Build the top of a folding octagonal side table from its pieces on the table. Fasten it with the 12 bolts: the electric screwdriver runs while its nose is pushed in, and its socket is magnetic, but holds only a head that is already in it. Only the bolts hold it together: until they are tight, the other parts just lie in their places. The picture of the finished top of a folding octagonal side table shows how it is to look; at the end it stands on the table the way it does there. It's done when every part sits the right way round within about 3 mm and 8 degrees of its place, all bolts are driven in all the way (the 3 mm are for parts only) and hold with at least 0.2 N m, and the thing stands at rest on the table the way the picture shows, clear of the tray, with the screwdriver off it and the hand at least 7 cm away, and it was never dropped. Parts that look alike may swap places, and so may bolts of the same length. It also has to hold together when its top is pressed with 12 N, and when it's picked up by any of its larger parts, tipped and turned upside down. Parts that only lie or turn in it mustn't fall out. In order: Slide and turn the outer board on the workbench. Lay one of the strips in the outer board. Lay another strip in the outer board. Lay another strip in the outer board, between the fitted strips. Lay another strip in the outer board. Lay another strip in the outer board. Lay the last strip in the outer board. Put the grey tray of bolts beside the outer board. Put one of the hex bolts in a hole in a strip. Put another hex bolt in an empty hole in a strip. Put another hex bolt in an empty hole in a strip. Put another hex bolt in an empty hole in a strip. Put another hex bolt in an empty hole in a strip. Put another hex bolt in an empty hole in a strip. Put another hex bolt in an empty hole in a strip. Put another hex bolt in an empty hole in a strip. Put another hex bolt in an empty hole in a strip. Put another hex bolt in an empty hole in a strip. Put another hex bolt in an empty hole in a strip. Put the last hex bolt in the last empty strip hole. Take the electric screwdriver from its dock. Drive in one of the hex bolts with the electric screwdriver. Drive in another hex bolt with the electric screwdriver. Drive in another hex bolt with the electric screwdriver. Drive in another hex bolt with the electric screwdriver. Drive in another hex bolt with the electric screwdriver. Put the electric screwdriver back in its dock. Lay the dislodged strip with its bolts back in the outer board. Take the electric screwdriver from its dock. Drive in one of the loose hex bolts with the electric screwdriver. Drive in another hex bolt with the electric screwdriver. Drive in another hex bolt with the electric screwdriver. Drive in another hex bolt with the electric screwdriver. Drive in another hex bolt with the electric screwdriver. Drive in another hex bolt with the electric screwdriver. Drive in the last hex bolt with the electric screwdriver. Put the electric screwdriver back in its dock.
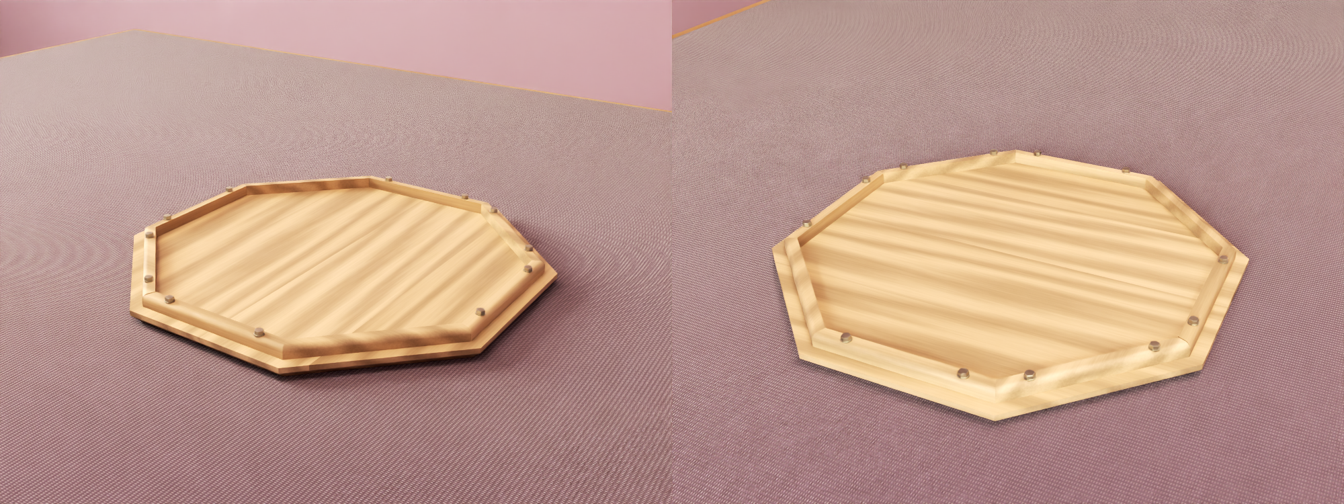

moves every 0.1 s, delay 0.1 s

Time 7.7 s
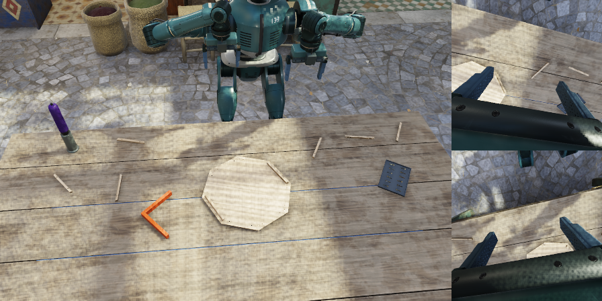C548 R496698541500600499600500510110e432676561 L570693513500600501600500508110e620667563

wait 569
R500501500 L500501500
hold
Re497495501 Le504495499
Le506491499
hold
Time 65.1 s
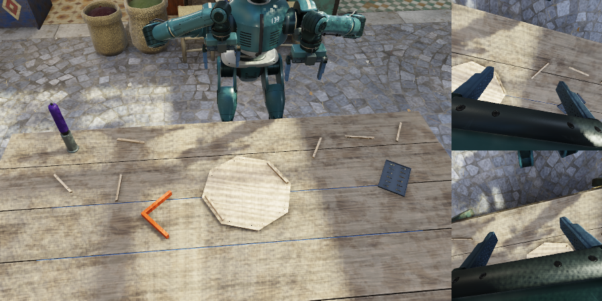C548 R496698541500600499600500510110e431674561 L570693513500600501600500508110e622665562

Re496492501 Le506493499
Re495489501 Le507490499
Re494487501 Le508487498
Re495489501 Le507489498
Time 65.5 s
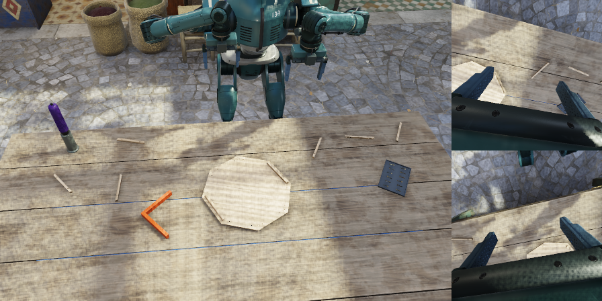C548 R496698541500600499600501510110e429670562 L570693513500600501600500508110e624661562

Re495488501 Le506489498
Re496488501 Le506489499
Re496488501 Le505488499
Re496488502 Le504489499
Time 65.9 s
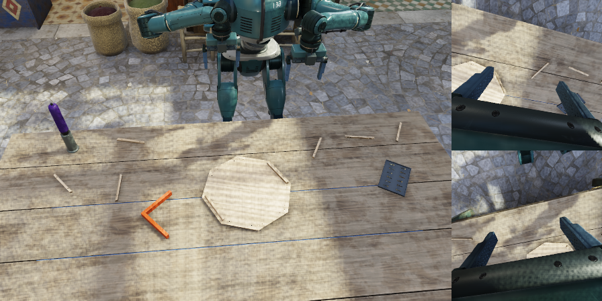C548 R496699541500600499600501510110e428665562 L570694513500600501600500508110e626657562

Re497489501 Le504490499
Re498490501
L500499500e503491500
R500499500
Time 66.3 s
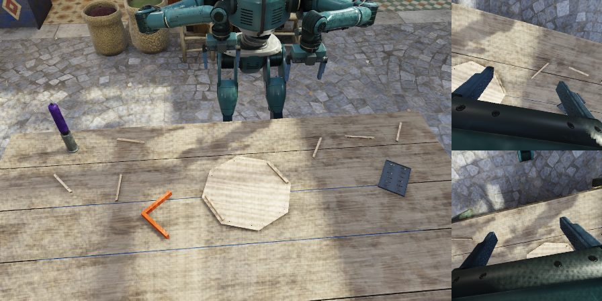C548 R496699541500600499600501510110e427661563 L570694513500600501600500508110e628653561

hold
Re499496500 Le501496500
hold
L500499500
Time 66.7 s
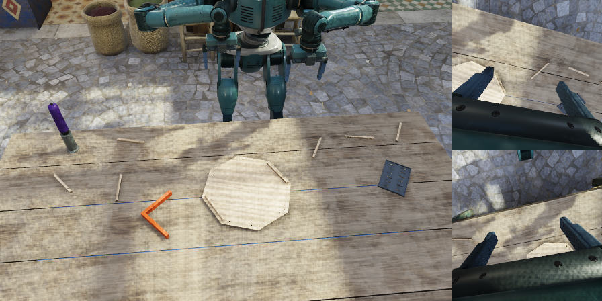C548 R496698541500600499600500510110e426659563 L570693513500600501600500508110e628651561

hold
hold
hold
hold
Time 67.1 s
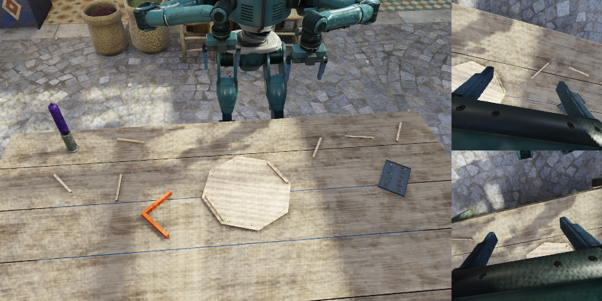C548 R496698541500600499600500510110e426659563 L570693513500600501600500508110e628651561

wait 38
L500500500500500500460
L500502501500499500460
L501507501500498500460
L504516502500497500460
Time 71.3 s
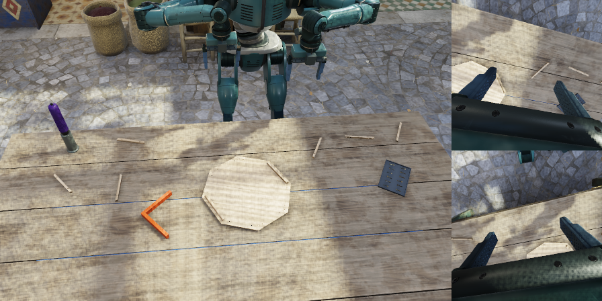C548 R496698541500600499600500510110e426659563 L570695514500600501600500510088e628652561

L507525502500494500460
L508534503500491500460
L509541503500490500464
L510546503500489500500
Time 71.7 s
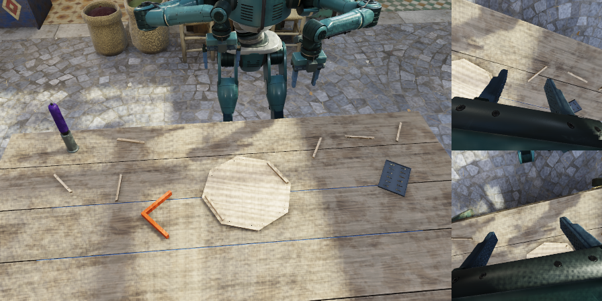C548 R496698541500600499600500510110e426659563 L574708515500600501598499521052e632658562

L511548503500488500500
L512548504500488500500
L512548504500488500500
L512548504500488500500
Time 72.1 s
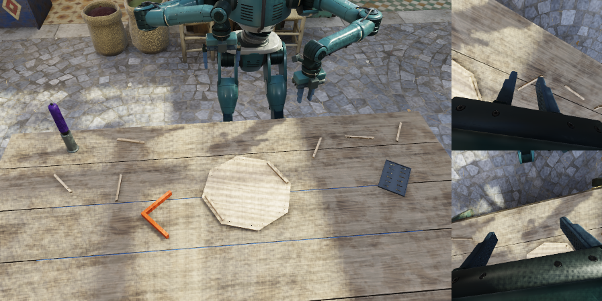C548 R496698541500600499600500510110e426659563 L579728516500600501593499538034e637668565

L512547504500489500500
L511543504500490500500
L510536503499491500500
L508527502499493500500e503509504
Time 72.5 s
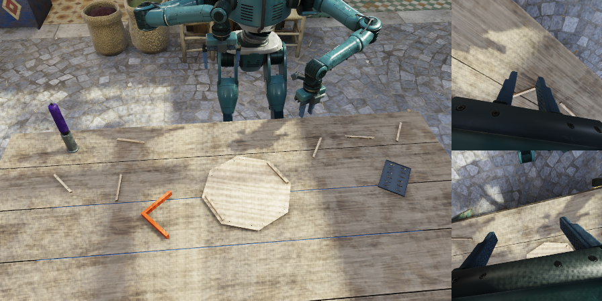C548 R496698541500600499600500510110e426659563 L583745517500600502587499550034e639676567

L505517501500495500500
L502509501
hold
L500500500
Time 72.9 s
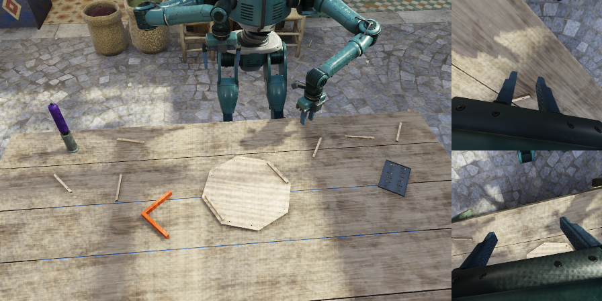C548 R496698541500600499600500510110e426659563 L585751518500600501584499555034e639677567

hold
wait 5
B505497500
B512491500
B522484500
